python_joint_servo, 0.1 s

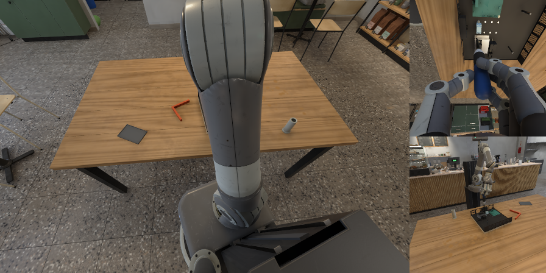R joints -25 16 -50 110 -24 60 -23, 509 -248 259, 2 -35 -94, 98 -18 9, 25, tips 0 -18 176, 30 5 173, 0 31 180, -30 6 174. Torso joints 685. Base. Head -22 57. Camera 5 130 781, 51 -20 -84, -37 -93 0
arm.servo_j([-0.438, 0.272, -0.877, 1.918, -0.425, 1.041, -0.405])
arm.gripper.move(0.025)
arm.move_thumb(0.000, -0.018, 0.176)
arm.move_index(0.030, 0.005, 0.173)
arm.move_middle(0.000, 0.031, 0.180)
arm.move_ring(-0.030, 0.006, 0.174)
torso.move(0.685)
base.move(0.000, 0.000, 0.000)
head.move(-0.383, 0.993)

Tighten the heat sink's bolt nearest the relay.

arm.servo_j([-0.430, 0.286, -0.868, 1.940, -0.406, 1.001, -0.391])
arm.gripper.move(0.010)
arm.move_thumb(0.000, 0.001, 0.168)
arm.move_middle(0.000, -0.003, 0.167)
arm.move_ring(-0.030, 0.005, 0.174)
head.move(-0.382, 0.994)
